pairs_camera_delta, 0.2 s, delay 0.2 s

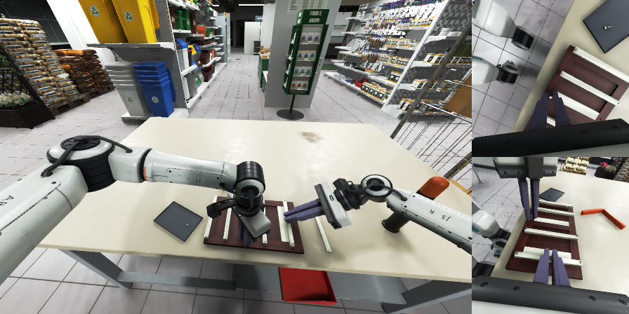R 180 206 539, -75 47 47, 9 -62 78, 7. L 29 252 490, 0 79 61, -51 -52 68, 14. Base. Head 4 38. Camera 531, 0 -79 -61

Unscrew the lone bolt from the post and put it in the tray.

R: position x=+1 y=+6 z=+3 rotation rx=-0.5 ry=+0.5 rz=-0.5 grip=+1 | L: position x=+0 y=+0 z=+1 rotation rx=-0.1 ry=+0.0 rz=+0.1 grip=-14 | base forward=+0 left=+0 turn_left=+0.0 | head pan=-0.1 tilt=+0.0
